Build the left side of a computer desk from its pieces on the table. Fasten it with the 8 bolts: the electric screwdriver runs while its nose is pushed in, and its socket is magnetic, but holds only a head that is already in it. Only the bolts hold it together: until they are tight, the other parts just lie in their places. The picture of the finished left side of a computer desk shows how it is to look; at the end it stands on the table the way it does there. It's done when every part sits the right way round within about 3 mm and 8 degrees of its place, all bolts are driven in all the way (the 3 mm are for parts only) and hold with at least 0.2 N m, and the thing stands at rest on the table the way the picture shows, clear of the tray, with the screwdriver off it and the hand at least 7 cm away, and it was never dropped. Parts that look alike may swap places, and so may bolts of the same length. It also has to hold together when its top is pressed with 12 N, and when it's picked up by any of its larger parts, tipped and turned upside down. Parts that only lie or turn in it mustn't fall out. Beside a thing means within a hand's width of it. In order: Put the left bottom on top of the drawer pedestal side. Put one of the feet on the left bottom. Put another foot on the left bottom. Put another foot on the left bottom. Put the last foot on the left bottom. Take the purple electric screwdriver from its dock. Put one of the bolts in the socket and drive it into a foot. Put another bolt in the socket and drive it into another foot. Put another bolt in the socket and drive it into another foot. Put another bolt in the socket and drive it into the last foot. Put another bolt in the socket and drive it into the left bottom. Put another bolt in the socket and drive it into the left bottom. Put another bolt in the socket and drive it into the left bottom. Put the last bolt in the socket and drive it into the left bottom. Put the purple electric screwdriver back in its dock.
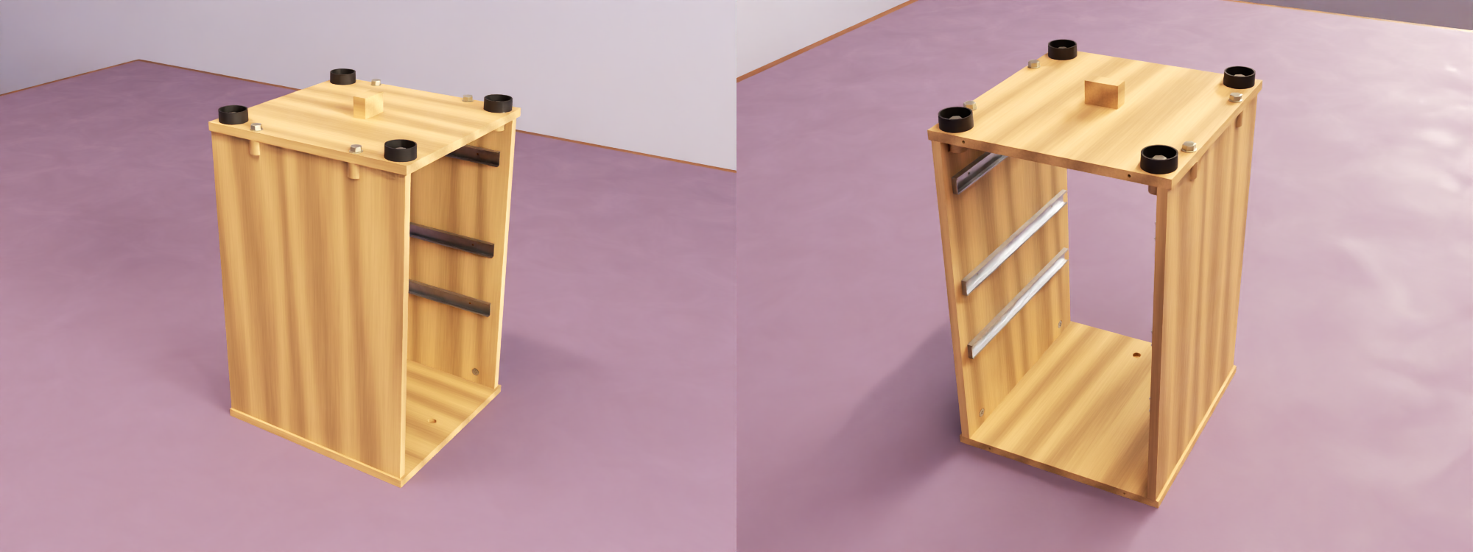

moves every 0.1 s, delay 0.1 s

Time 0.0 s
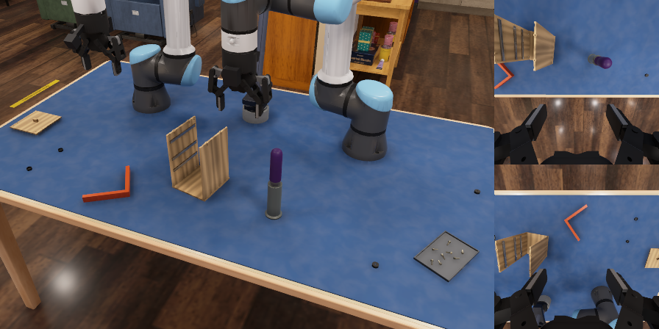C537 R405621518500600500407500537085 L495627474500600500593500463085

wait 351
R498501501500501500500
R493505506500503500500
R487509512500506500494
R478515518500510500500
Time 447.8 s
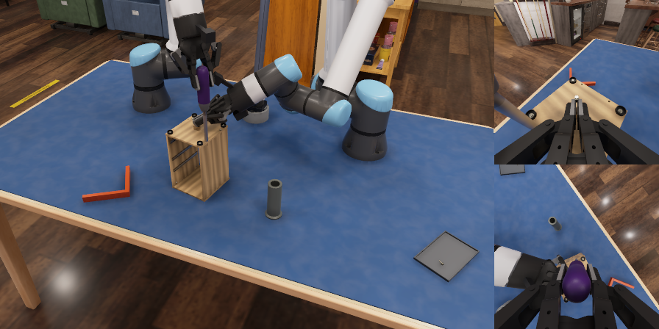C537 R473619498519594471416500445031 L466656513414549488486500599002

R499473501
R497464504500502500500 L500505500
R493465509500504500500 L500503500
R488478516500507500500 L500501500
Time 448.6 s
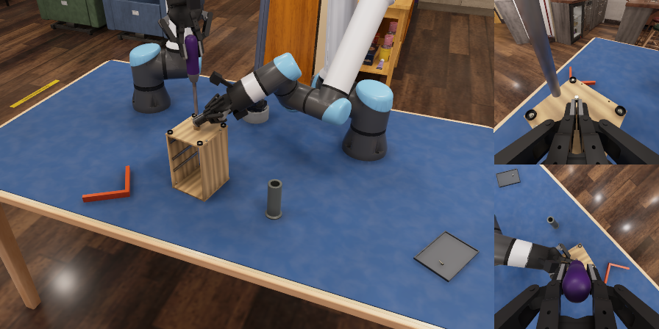C537 R466604508515594468409500459031 L466656513415550488486500599002

R493500509501504501500
R496499505
R498499503500501500500
hold
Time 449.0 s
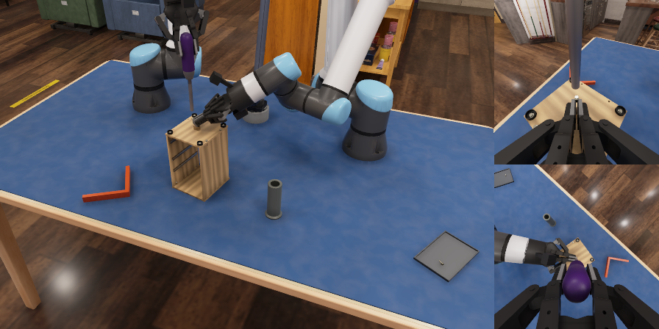C537 R463604512512594468407500464031 L466656513415551488486500599002

hold
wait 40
R500500501500501500500
R500502501500503500500
R500504500500505500500
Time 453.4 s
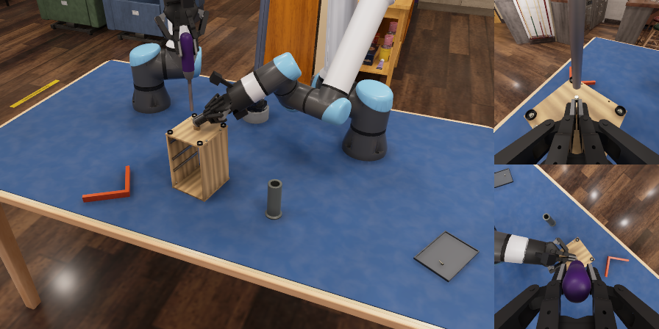C537 R463604512512594468406500465031 L466656513415551488486500599002

R499507500500508500500
R499508500500510500500
R500507500500509500500
R500506500500506500500
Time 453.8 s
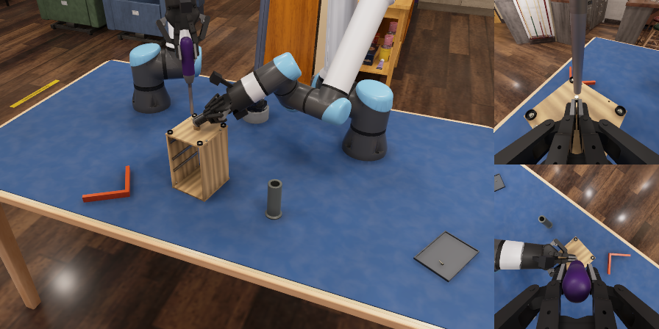C537 R463608512508594467403500477031 L466656513415551488486500599002

R500503500500504500500
R500501500500503500500
R500501500
hold
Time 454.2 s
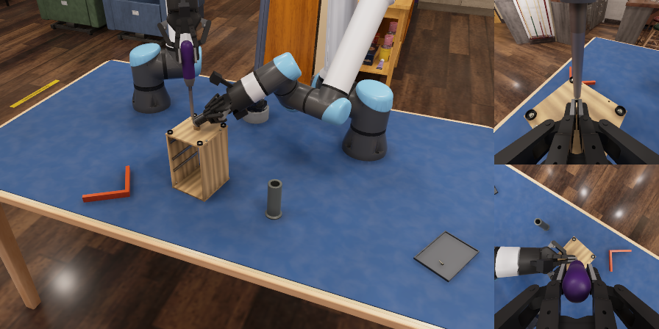C537 R463609512506594466401500483031 L466656513415551488486500599002

hold
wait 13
R500500499
R500502499
R500503500
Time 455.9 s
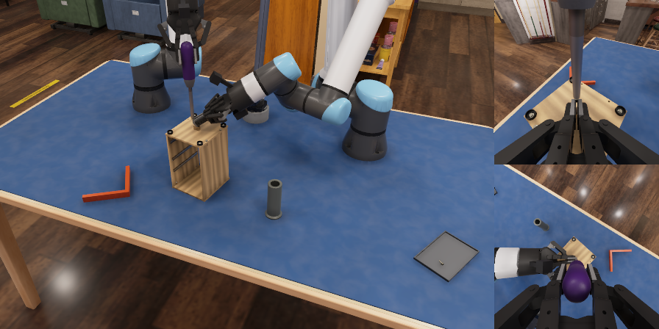C537 R463610511506594466401500483031 L466656513415551488486500599002

hold
R500500500 L500500500
hold
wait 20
L500500500500500500504
